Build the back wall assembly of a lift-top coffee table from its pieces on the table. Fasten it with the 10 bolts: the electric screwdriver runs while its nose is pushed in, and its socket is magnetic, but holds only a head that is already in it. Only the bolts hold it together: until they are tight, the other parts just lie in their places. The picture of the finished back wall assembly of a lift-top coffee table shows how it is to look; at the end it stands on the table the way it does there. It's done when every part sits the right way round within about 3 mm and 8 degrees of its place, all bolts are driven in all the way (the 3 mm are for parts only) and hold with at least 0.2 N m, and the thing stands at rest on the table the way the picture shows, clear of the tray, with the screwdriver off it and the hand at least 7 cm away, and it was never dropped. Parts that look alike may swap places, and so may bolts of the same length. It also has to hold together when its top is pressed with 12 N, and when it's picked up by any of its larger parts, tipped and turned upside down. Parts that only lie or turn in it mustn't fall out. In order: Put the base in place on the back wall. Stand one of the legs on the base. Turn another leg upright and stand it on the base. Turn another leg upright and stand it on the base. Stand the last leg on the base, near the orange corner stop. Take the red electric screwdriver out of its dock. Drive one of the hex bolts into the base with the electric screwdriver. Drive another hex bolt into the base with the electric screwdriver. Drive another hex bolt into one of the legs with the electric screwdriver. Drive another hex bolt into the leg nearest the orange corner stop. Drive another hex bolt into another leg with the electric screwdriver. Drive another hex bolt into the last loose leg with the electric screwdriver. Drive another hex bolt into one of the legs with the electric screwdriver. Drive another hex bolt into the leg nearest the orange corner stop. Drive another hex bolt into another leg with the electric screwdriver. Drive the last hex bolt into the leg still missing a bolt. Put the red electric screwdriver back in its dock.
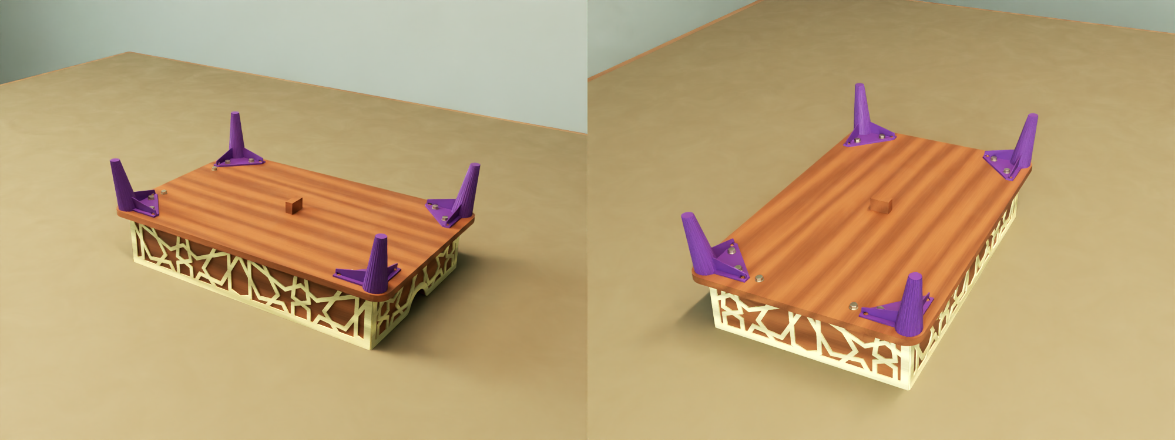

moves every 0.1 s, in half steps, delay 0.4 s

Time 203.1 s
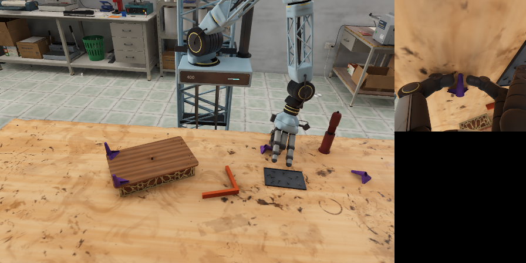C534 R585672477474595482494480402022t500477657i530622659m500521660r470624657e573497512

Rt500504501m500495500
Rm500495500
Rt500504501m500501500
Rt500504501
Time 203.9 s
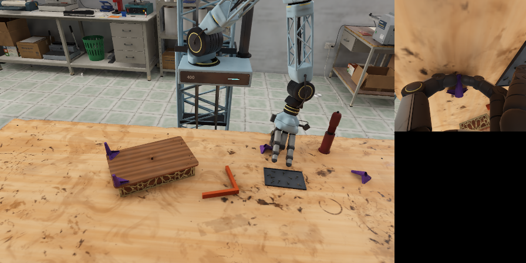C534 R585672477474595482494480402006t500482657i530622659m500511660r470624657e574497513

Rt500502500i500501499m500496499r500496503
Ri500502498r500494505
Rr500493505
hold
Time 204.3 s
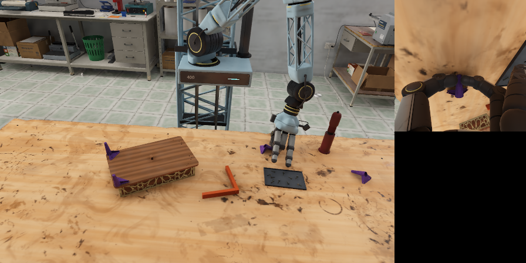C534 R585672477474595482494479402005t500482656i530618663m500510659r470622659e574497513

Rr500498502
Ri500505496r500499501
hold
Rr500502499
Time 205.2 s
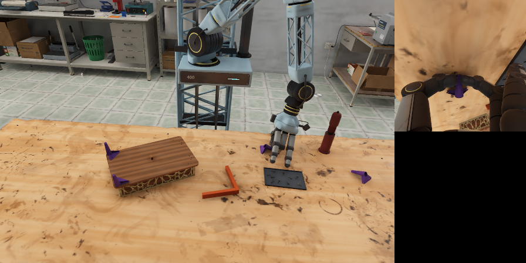C534 R585672477474595481494479402005t500482656i530613667m500510660r470614666e574497513

Rm500496498
hold
hold
hold
Rr500500499
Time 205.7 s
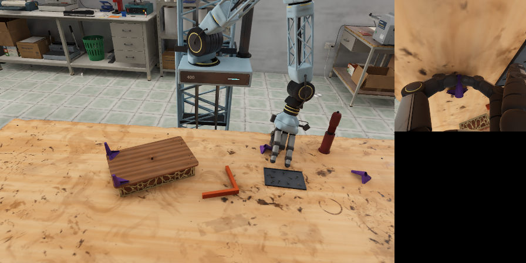C534 R585672477474595481494479402005t500482656i530613667m500510660r470613666e574497513

hold
hold
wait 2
Rr500500501
hold
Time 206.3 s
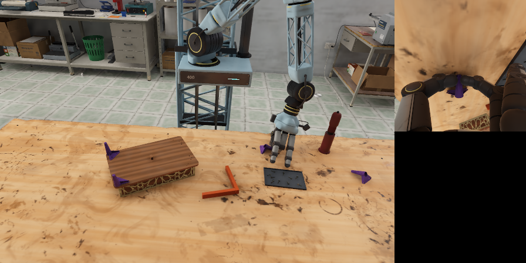C534 R585672477474595481494479402005t500482656i530613667m500510659r470612667e574497513

hold
hold
hold
Rr500501499
hold
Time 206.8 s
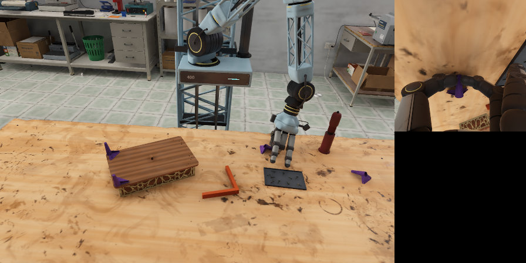C534 R585672477474595481494479402005t500482656i530613667m500510659r470613666e574497513

Rr500500499
Rr500499500
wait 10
R499504498
R499498498
R499492498
R499486498m500495498
R500482500t500503499
R500480500i500503498m500494498r500498501
R499478498500498500500t500504498i500502498m500494497r500497502
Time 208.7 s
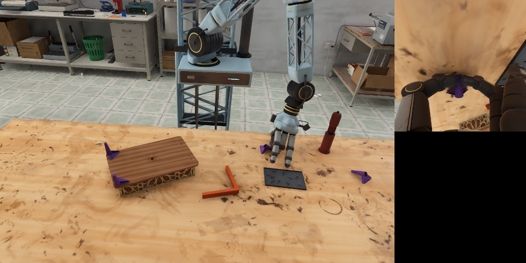C534 R585672476474595481494479402005t500482657i530613667m500510659r470612667e574497513

R497468495501494502500t500505498i500501499m500493496r500496503
R496458488502490504500t500506498i500499500m500492496r500496503
R492454481503482510500i500495504m500491495r500494504
R492456477505474513500t500507497i500493505m500490495r500494504
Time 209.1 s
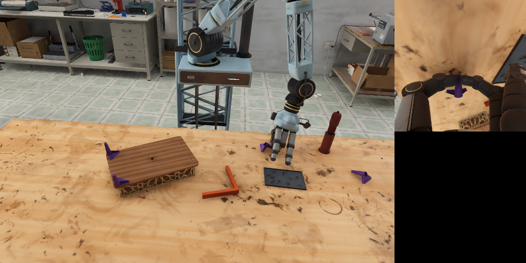C534 R585669476474595481493478403004t500482657i530613667m500510660r470611667e572495514

R491464473506468515500i500492505m500489494r500493504
R489468470506466515500t500508496i500497502m500488493r500494503
R489474470507466517500i500497502
R489476470508468519500i500496502r500495502
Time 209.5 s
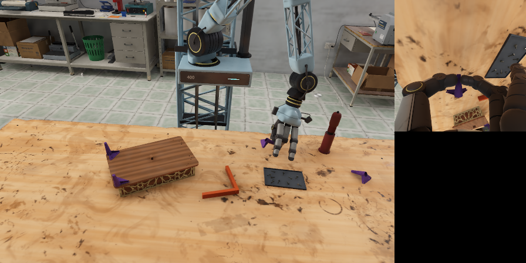C534 R584661474473594480502479402004t500483658i530613666m500510660r470606670e566490516

R490478472509468518500i500497502
R489480470508468516500i500498501
R489482470508468516500i500497501r500498501e486504487
R490484469508468519500i500498501
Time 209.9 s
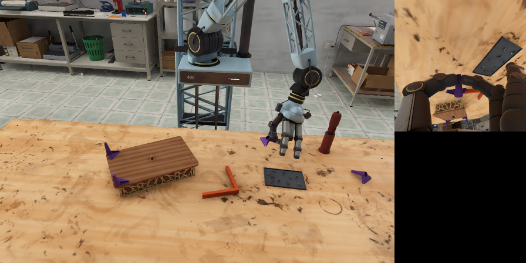C534 R582654468468592477526485405003t500483658i530607671m500510660r470599674e562488516

R490486467508468520500i500498501
R490486469510468519500i500496502
R489486470510468519500i500497501
R488488468509470518500
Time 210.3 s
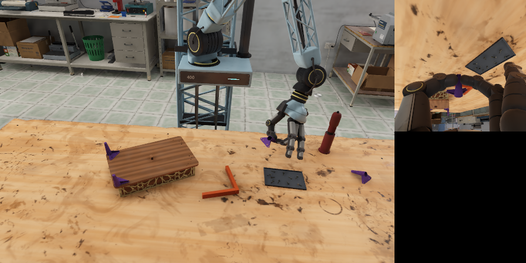C534 R580650462463589474549495413003t500483658i530603673m500510660r470596676e559488513

R489490470510470519500i500498501
R490490467510470519500i500497501
R488490468510470519500i500496501
R486490469511470521500
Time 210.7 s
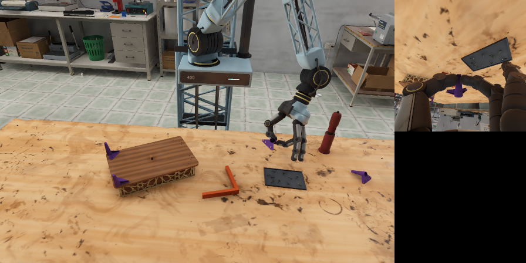C534 R578647455457586471567509427003t500483658i530599675m500510660r470595676e558489511

R488492468511472521500
R490492467511472521500
R490492467514472522500
R488492468514472522500
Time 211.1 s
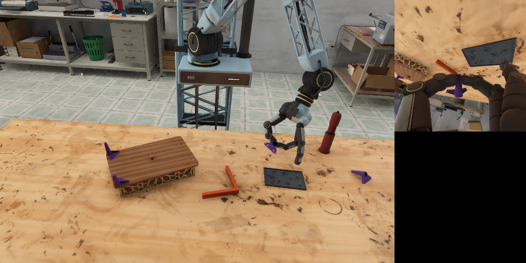C534 R575645449453582468579524444003t500483658i530595676m500510660r470595676e557491508

R489494465514474522500
R490496467514474522500m500488494
R490494467514474522500e498518479
R488496468515474524500
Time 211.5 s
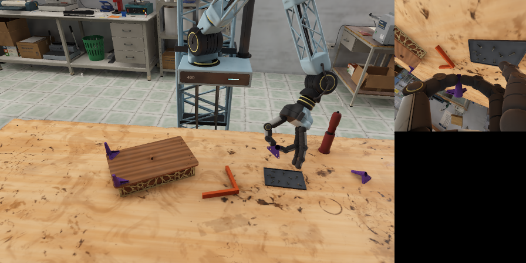C534 R573643442447578465584541464003t500483658i530594676m500510660r470595676e557493505

R487496466517474523500m500488493
R490496467517474523500t500508495
R490498467517476523500
R487498466516476526500
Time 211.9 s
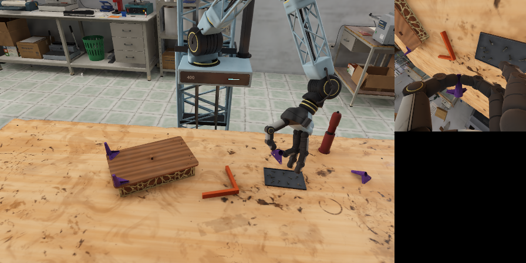C534 R571642435442573463581557485003t500483658i530594676m500510661r470595676e558497501

R489498465517478525500
R490498467517478525500
R487500466517478525500
R487500466517478525500
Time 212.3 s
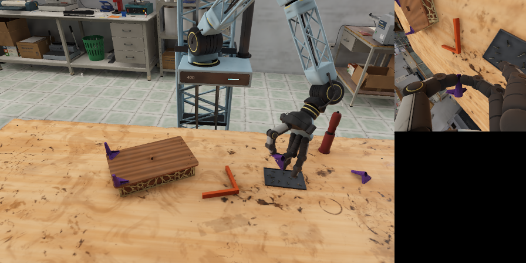C534 R568641428438568461571570506003t500483658i530594676m500509661r470595676e558500498

R487498466519480524500
R489498465519480524500
R489500465520480526500
R487502466520482526500
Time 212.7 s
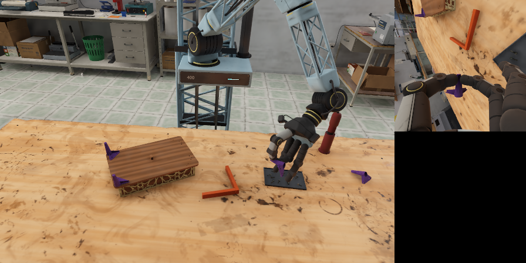C534 R566640421433561459556579526003t500483658i530594676m500509661r470595676e559505494

R489502465520482526500
R487502466520482526500
R488504468521482527500
R489502465521484527500
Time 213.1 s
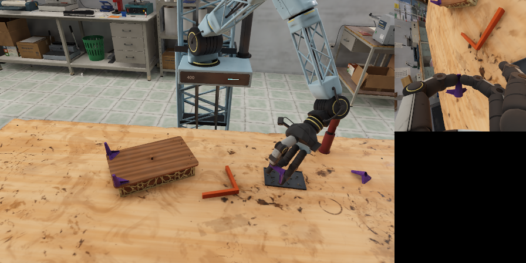C534 R563640414428555457536582545003t500483658i530594676m500509661r470595676e561510490

R489504465523486526500
R489504465522486525500
R487506466522486525500
R487506466523486526500
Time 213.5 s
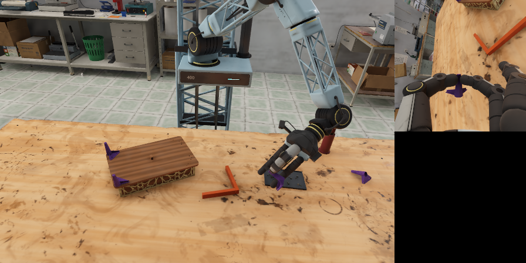C534 R560640407424548456515578561003t500483658i530594676m500509661r470595676e562515487

R486508464523488526500e504538478
R486510464523488526500
R486510464525490525500
R489510465526490527500
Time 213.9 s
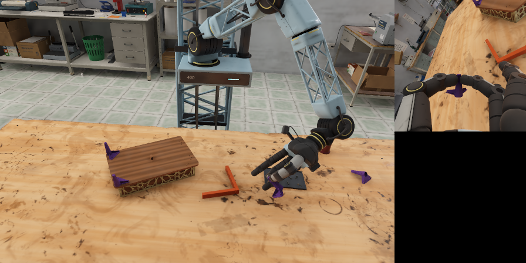C534 R558641400420541456495568573003t500483658i530594676m500509661r470595676e564522483

R489512465526490527500
R489514465525490525500
R488514464525492525500
R488518464526494527500
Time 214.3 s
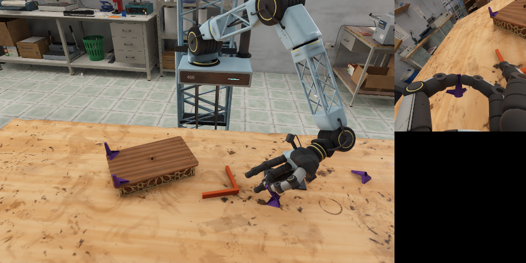C534 R555643392417534456477551583003t500483658i530594676m500509661r470595676e565530479

R487524466526494527500
R487526466524494524500
R489530470519496519500
R491534473514498513500
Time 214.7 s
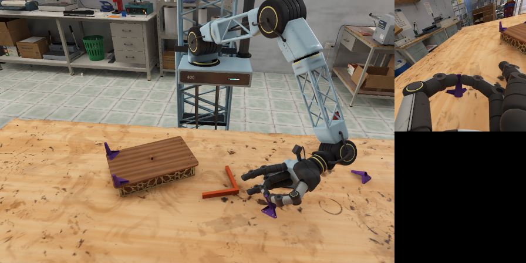C534 R553645385414526457464529589003t500483658i530594676m500509661r470595676e567539475

R494534485506498508500e498542488
R496524493
R497514499500498500500
R500506500
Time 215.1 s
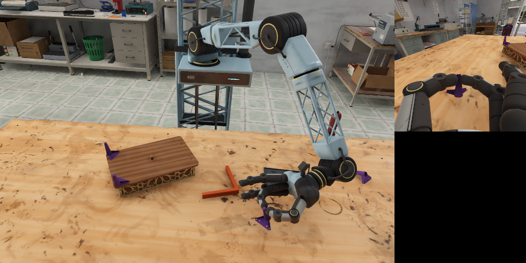C534 R550650378411519458459507591003t500483658i530594676m500509661r470595676e569551472

hold
hold
hold
hold
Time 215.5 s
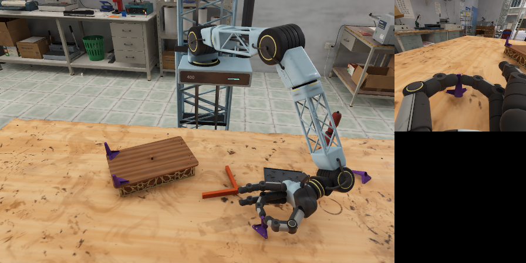C534 R549656376411517458458503591003t500483658i530594676m500509661r470595676e569558470

hold
hold
Rm500489494
hold
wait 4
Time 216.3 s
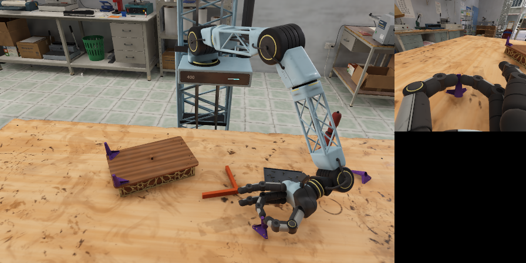C534 R549656376411517458458503591003t500483658i530594676m500509661r470595676e569558470

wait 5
R495502498
R488504495
R479506491499500498500
R477506490
R477508490
R483510493
R492510497
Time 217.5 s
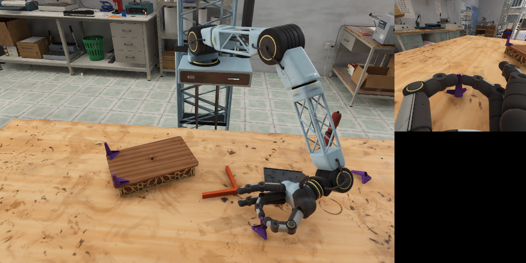C534 R548656375411517458458503591003t500483658i530594676m500509661r470595676e568558469

R501508502
R507508505
R510508506
R510508506
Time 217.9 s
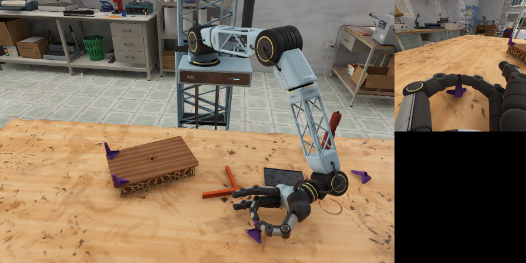C534 R544658373411518458458503591003t500483658i530594676m500509661r470595676e566559468

R510510506
R511512508
R509512509
R508512507
